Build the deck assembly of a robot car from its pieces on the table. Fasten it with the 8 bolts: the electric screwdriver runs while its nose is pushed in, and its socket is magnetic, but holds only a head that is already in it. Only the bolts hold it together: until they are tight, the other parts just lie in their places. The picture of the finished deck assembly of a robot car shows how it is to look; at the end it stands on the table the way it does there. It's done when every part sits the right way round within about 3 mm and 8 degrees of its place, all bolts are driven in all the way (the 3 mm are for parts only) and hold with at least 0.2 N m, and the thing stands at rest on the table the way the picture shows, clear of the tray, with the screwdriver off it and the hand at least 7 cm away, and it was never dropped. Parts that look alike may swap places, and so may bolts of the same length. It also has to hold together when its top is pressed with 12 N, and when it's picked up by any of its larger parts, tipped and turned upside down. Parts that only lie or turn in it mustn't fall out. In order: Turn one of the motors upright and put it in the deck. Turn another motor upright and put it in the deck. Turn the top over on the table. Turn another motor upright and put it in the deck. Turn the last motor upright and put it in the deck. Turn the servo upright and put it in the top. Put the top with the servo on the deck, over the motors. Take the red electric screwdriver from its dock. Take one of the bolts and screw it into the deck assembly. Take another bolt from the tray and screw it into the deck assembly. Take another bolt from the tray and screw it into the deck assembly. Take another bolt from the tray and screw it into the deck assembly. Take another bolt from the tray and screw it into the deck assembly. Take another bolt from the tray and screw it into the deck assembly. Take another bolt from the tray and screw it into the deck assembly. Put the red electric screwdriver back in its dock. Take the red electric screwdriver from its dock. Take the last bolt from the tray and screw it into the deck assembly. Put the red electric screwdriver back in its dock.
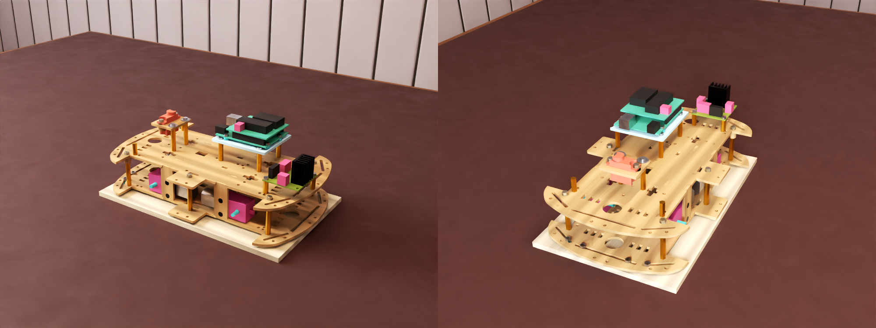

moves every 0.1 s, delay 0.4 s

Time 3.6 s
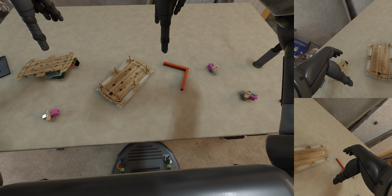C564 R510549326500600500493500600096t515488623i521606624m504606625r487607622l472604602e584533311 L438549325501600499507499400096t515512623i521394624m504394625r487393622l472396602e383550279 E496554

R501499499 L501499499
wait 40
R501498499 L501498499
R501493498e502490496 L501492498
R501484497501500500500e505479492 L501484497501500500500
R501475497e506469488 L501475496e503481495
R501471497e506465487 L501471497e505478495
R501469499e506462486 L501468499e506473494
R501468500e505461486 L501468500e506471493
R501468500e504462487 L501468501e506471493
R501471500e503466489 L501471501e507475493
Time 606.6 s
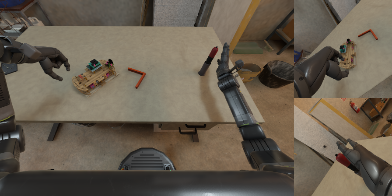C558 R592605397442500582582500558049t569587587i534646593m506657597r477648593l451621585e602611265 L418583332500600499484499401023t515479624i516426626m506456574r490460566l479461560e387595270 E500555

hold
hold
hold
hold
Rl499503496
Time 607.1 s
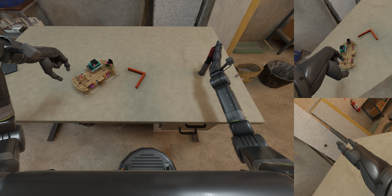C558 R583605401442500582582500558049t569587587i534646593m506657597r477648593l451621585e595613270 L418583332500600499484499401023t515479624i516426626m506456574r490460566l479461560e387595270 E500555

Rl500502498
Rt499501499i498493508m500497503
Rt498503498i494472519m499481516r501491509l501499502
Rt499504496i491450516m499454521r505468520l506484513
Rt497504497i492448502m499439510r508448515l513463515
Rt498504496i495468495m500455498r507446501l513455506
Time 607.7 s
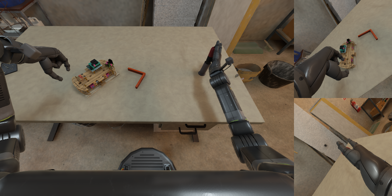C558 R583605401442500582582500558049t569588586i534646593m506657598r477648593l451623583e595613270 L418583332500600499484499401023t515479624i516426626m506456574r490460566l479461560e387595270 E500555

Rt497504497m500478495r504468494l509470495
Ri499495497m500492496r501487496l505482493
Rt498503497m500496497r501495498l503489495
Rt497503499r500497498l503490496
Rt496502500i500498499m500497499r500497498l502490495
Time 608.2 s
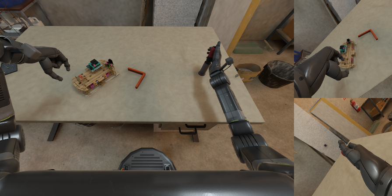C558 R584605401442500582582500558000t567593581i523584607m505590614r486587609l465581597e595613270 L418583332500600499484499401023t515479624i516426626m506456574r490460566l479461560e387595270 E500555

Rt497501501i500487493m500485492r501486492l501494498
Rt497501501i500487493l501497499
Ri500488492m500487491r501488491l501498500
Ri500490491m500489490r500490490
Ri500496496m500490490r500493493
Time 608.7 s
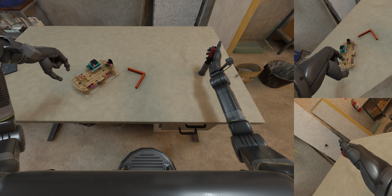C558 R583605401442499581581499558000t567595579i523579604m505582610r487577605l468570591e594614270 L418583332500600499484499401023t515479624i516426626m506456574r490460566l479461560e386595269 E500555

Ri500502502m500492489r500502503
Ri499499499m500499499r500499499l501494495
Rm500499499
Rm500499498r500498498l501494496
Ri500497498m500498498r500498498
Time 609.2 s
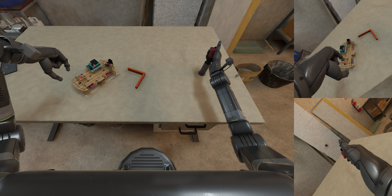C558 R583605401442499581581499558000t568594579i523564595m505561594r488559593l468571592e595614270 L418583332500600499484499401023t515479624i516426626m506456574r490460566l479461560e386595269 E500555

Ri500497497m500498497r500498497l501495497
Rm500498497r500497497
Ri500497497m500498497l501495497
hold
hold
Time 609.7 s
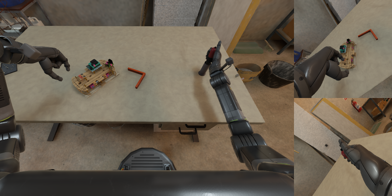C558 R583605401442499581581499558000t568594579i522562595m505559593r488559592l468569590e594614270 L418583332500600499484499401023t515479624i516426626m506456574r490460566l479461560e387595269 E500555

Rm500499498
Rr500499498
R499497498
R500493500m500499498
R500486502
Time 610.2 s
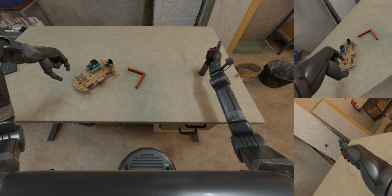C558 R583605401442499581581499558000t568594579i522560594m505557592r488557591l468567590e595614270 L418583332500600499484499401023t515479624i516426626m506456574r490460566l479461560e387595269 E500555

R500479502i500498498m500499498
R500476501
R502474501m500499498r500499498
R502475502i500498498
R502475502499501499500m500499498
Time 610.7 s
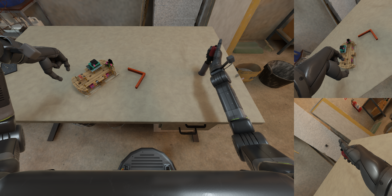C558 R583602402442499581581500558000t568594579i522560593m505556592r488557590l468565589e595612271 L418583332500600499484499401023t515479624i516426626m506456574r490460566l479461560e386595269 E500555

R501472501m500499498r500499498
R500469501i500498497e516482506
R501465501m500499498
R501465500r500499498
R501468499m500499498
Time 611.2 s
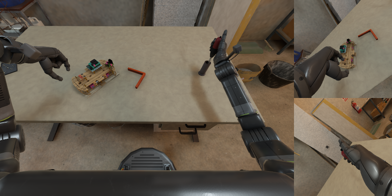C558 R584590403443500582582500557000t568594579i522558593m505555591r488556590l468565588e602607274 L418583332500600499484499401023t515479624i516426626m506456574r490460566l479461560e387595270 E500555

R501472500i500498498e512483506
R501479500m500499498r500499498l501499498
R500488499
Ri500498497m500499498
Rr501499498l500499499
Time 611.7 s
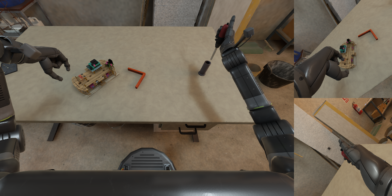C558 R585575404443500582582500557000t568595579i522557592m505554591r488554589l469564588e608598277 L418583332500600499484499401023t515479624i516426626m506456574r490460566l479461560e387595270 E500555

Rm500499498
hold
Rm500499497r500499498
Ri501498498l500499499
hold
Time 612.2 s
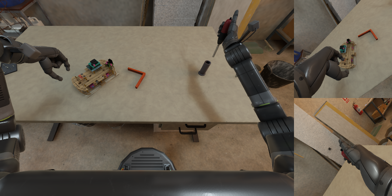C558 R585571404443500582582500557000t568595579i521556592m505553590r488553588l469563587e611595278 L418583332500600499484499401023t515479624i516426626m506456574r490460566l479461560e387595270 E500555

Rm500499498r500499498
Ri500499497
Ri499499497m500499498
Rr500499498
Rm500499497
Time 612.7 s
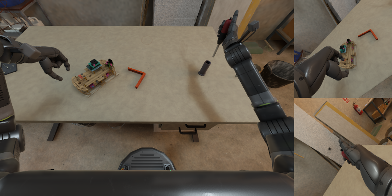C558 R585571404443500582582500557000t568595579i523554592m505551589r488552588l469563587e611595278 L418583332500600499484499401023t515479624i516426626m506456574r490460566l479461560e387595270 E500555

Ri501498498
Rm500499498r500499498
Rm500499498l501499499
Ri499499497
Rm500499497r500499498
